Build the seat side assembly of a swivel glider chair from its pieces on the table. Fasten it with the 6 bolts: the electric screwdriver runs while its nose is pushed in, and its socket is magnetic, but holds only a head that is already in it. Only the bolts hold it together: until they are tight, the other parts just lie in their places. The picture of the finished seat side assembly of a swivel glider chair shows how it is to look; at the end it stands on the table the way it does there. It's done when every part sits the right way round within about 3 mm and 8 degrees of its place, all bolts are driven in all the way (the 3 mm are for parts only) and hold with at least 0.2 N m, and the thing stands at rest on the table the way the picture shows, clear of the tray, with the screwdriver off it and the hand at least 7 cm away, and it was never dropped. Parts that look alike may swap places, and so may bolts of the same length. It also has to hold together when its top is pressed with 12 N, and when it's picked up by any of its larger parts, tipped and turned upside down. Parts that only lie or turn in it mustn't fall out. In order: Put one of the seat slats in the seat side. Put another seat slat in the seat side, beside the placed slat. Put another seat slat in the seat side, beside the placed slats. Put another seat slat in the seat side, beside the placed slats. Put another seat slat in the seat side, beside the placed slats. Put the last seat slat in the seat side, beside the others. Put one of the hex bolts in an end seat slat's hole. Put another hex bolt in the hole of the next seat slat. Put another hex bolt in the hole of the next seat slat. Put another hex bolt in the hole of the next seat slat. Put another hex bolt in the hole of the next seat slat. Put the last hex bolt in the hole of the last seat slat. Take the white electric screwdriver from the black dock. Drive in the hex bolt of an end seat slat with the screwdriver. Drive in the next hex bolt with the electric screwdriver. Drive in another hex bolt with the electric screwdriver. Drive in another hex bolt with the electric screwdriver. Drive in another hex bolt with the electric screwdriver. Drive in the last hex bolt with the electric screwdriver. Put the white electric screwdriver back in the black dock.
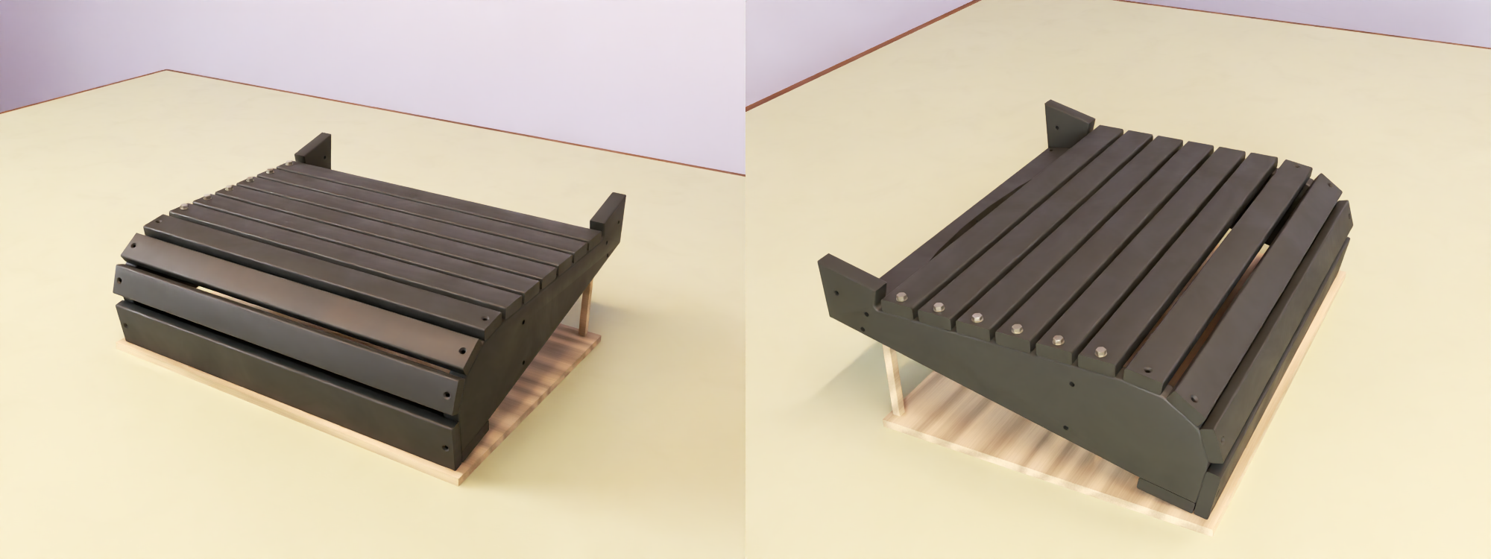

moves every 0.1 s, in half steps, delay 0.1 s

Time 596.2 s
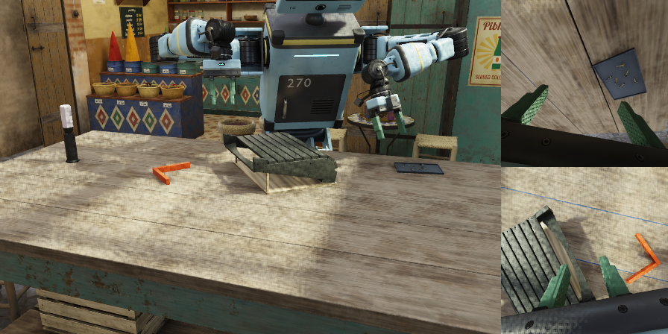C519 R483565588503597474401499486044e426529653 L619595608526591467578500562104e675525651

B501516534
B501510521
hold
hold
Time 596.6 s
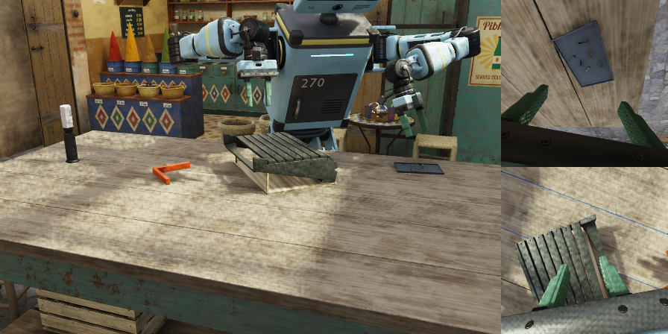C519 R506565581506597475403499475044e442529639 L639595617530591470571500571104e690525665

hold
hold
hold
hold
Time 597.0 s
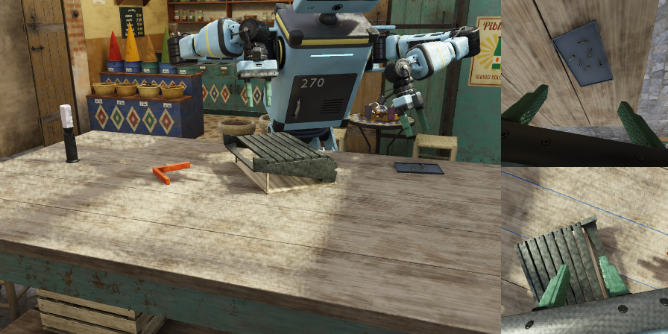C519 R506565581506597475403500475044e442529639 L639595616530591470571500571104e690525665

hold
hold
hold
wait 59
L498502499500502500500
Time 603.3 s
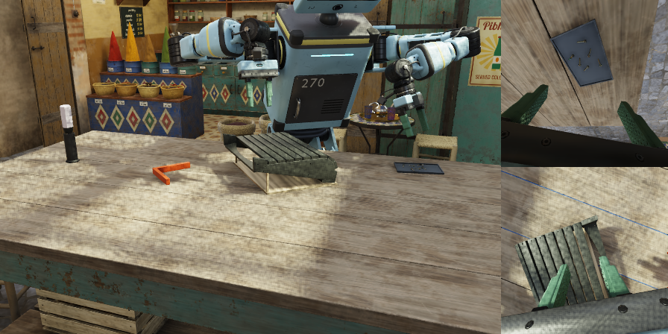C519 R506565581506597475403500475044e442529639 L639595616530591470571500571104e690525665

L497504501499506502460
L497506501497510501460
L497510501495514502460
L495514502495520502460
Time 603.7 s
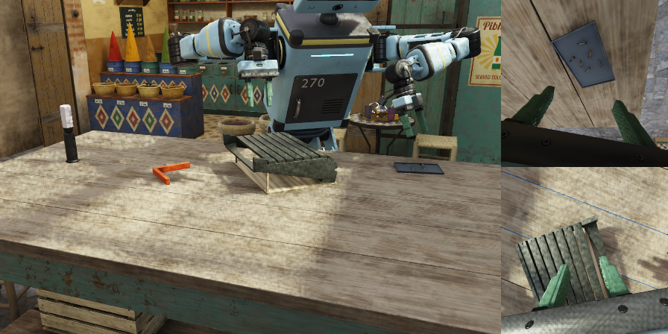C519 R506565581506597475403500475044e442529639 L638596616528590467575502567080e691526665

L494516504495526502460
L492520503492530503472
L492522503489532503500
L492522503489532503500
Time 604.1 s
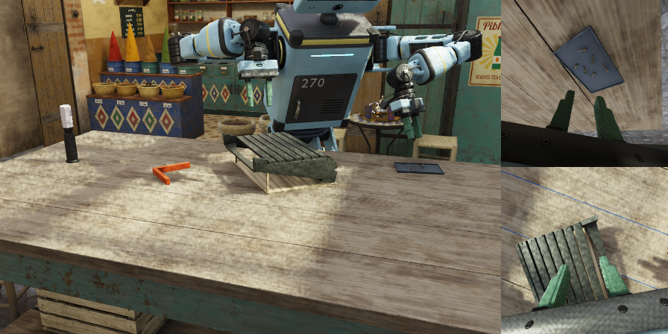C519 R506565581506597475403500475044e442529639 L637600617518589457586506550030e694528669

L492522503488532501500
L492522503487532500500
L492520503485532499500
L492520503486530497500
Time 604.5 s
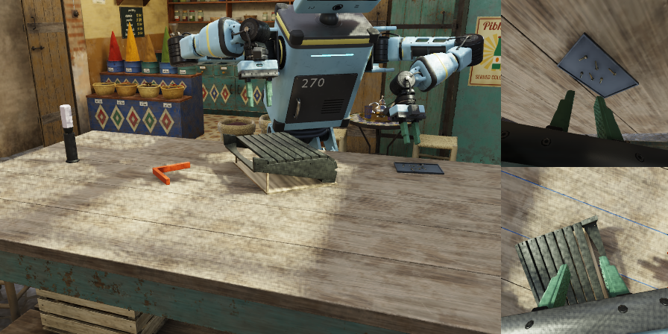C519 R506565581506597475403500475044e442529639 L635605617506584446596510527030e698532674

L491520504484530496500
L491520504484530496500e513516522
L493518505482530495500
L493518505480528494500
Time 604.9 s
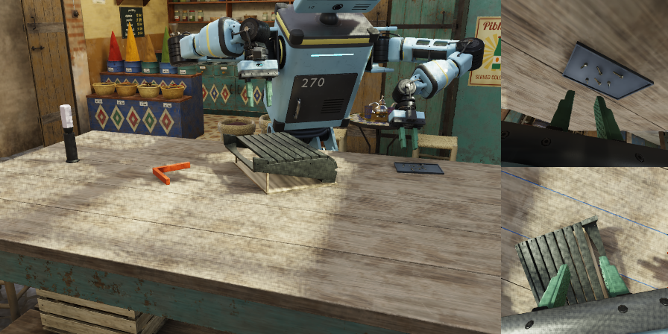C519 R506565581506596474403500475044e442529639 L633609618495577436600509502030e701536679

L493520505482526495500
L491520504482524495500
L494518504485520494500
L496516503488514496500
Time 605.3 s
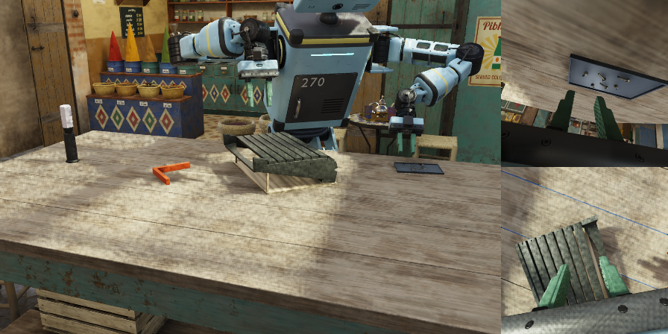C519 R506565581506597475403500475044e442528639 L632614619485568428598503482030e704542684

L497512501492510498500
L497510501496506500500
L498506499498502499500
L499502497498502499500
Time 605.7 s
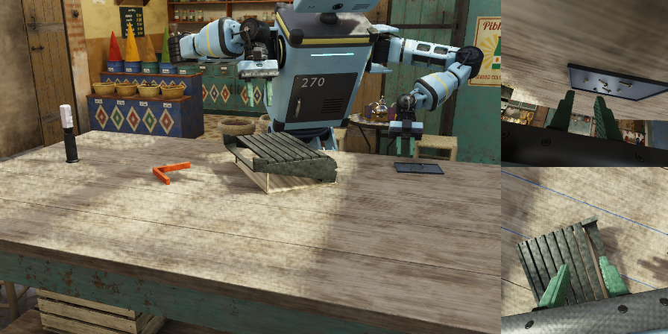C519 R506565581506597475403500475044e442528639 L631616620481565426597501476030e705545686

hold
hold
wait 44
L500502500500500500483
L498506499
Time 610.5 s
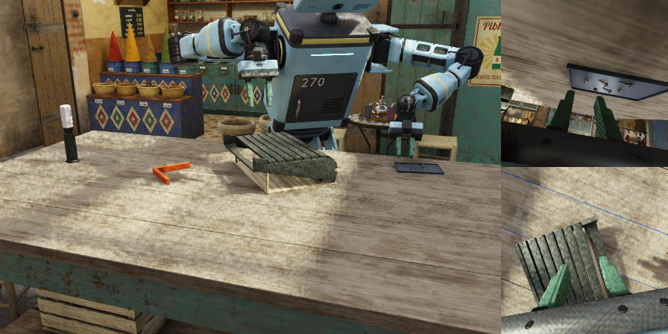C519 R506565581506597475403500475044e442528639 L631617619481564426597500475030e704545686

L497510496500502500500
L498510495500504500500
L498510495500504500500
L496510494500504500500
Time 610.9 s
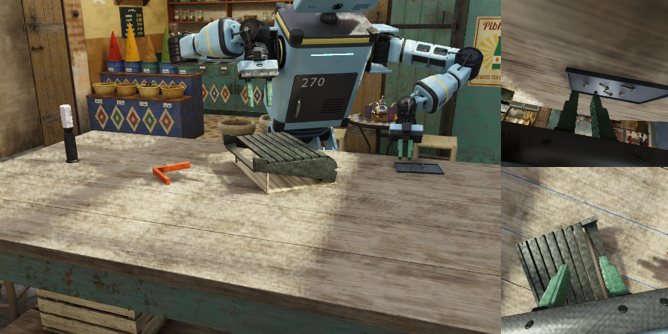C519 R506565581506597475403500475044e442528639 L631618618480564426596500473013e704546686

L496510494
L497510496500502500500
L498510499
L500510500
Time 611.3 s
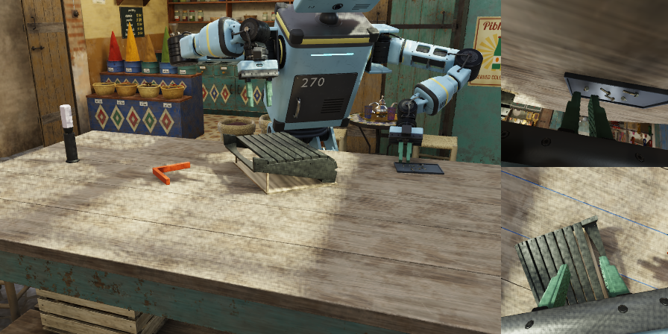C519 R506565581506597475403500475044e442528639 L630621617478564427596500471013e703547685

L500508500
L500506500
L500506500
L500504500
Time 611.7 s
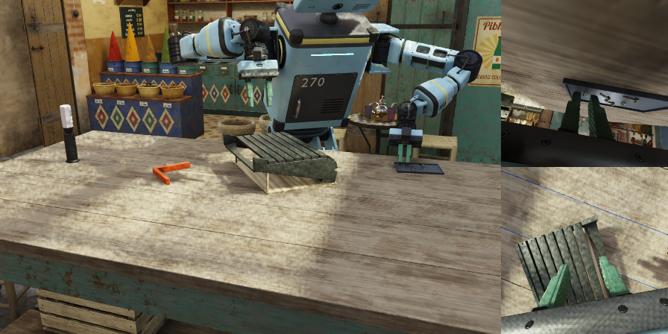C519 R506565581506597475403500475044e442528639 L630623617478564427596500471013e703548684

L500504500
L501504498
L501506498
L500500500
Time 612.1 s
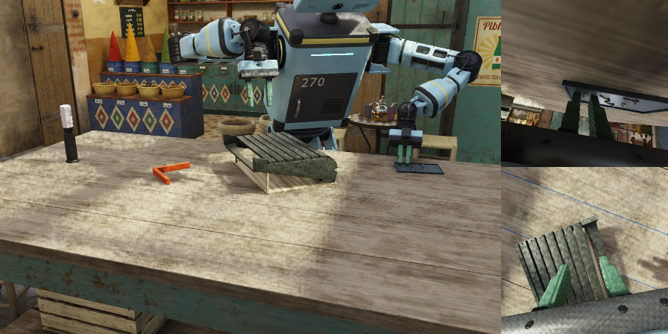C519 R506565581506596475403500475044e442528639 L630623617478564426596500471013e703549684

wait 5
L500500500500500500487
hold
hold
hold
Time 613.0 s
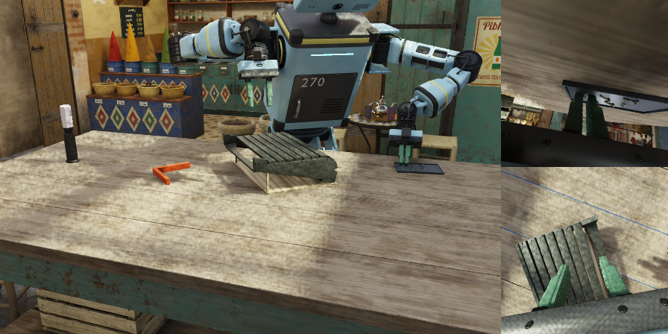C519 R506565581506597475403500475044e442528639 L630623617478564427596500471006e703549684

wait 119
L500498500
L500494500
L500486500
L501480498502500501500
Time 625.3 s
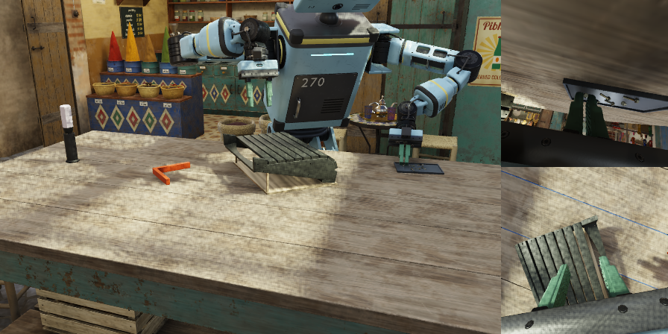C519 R506565581506597475403500475044e442528639 L630622617478564427596500471006e703548684

L500476496507498504500
L496474494512496504500
L496472491517496506500
L497474489521494506500
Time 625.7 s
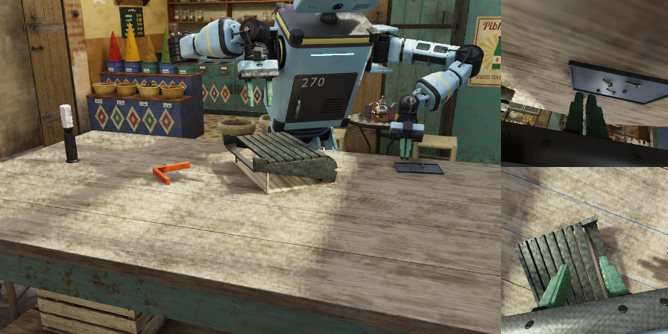C519 R506565581506597475403500475044e442528639 L629617616478568430596504473006e703543683

L497478485527492509500
L495484484531490509500
L493486483531488509500
L493488483531486509500e477462470
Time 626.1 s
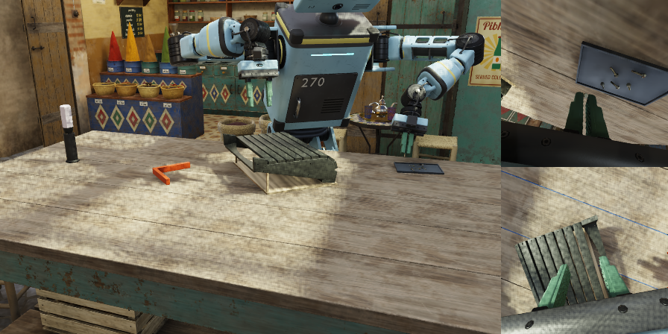C519 R506565581506597475403499475044e442528639 L629612614477578442597514480006e701532678

L495488484532486507500e481476477
Re500502500 L495486484532488507500e481482477
L495488484532488507500
L495486484533486506500
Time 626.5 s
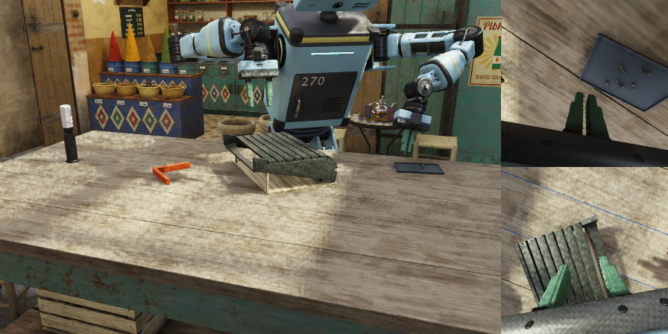C519 R506565581506597475403499475044e442528640 L627610609476589462597524497006e696526672

L493482483533484506500
L494486486531486505500
L494488486532486503500
L496488487533484501500
